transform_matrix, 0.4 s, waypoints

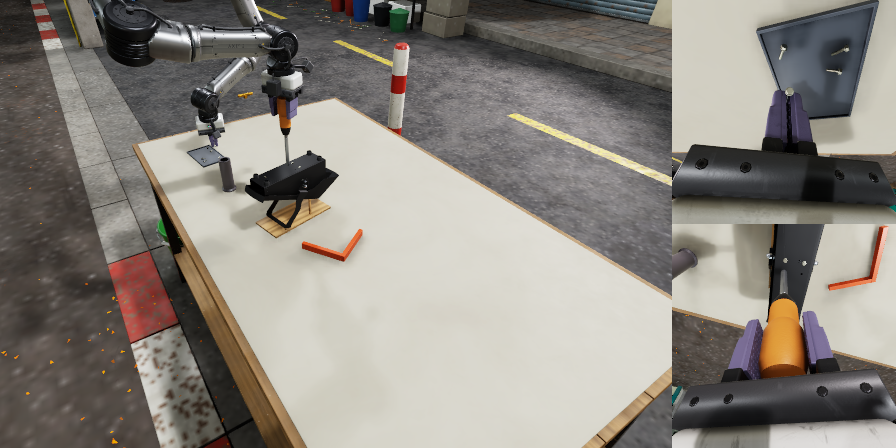R 532 -109 339, -1 0 -100, 100 2 -1, 37. L 70 73 63, -11 14 -98, -72 -69 -2, 2. Base. Camera 1167 -1004 788, -37 70 -61, 88 47 0
right matrix: -0.017 1.000 -0.009 0.532 1.000 0.017 0.001 -0.109 0.001 -0.009 -1.000 0.339; gripper: 0.037
left matrix: 0.681 -0.725 -0.107 0.070 -0.712 -0.689 0.138 0.073 -0.174 -0.018 -0.985 0.063; gripper: 0.002
base: 0.000 0.000 0.000

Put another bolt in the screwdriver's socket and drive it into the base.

right matrix: -0.016 1.000 -0.001 0.531 1.000 0.016 0.002 -0.110 0.002 -0.001 -1.000 0.335; gripper: 0.000
left matrix: 0.868 -0.474 0.150 0.143 -0.470 -0.881 -0.058 0.069 0.160 -0.020 -0.987 0.073; gripper: 0.000
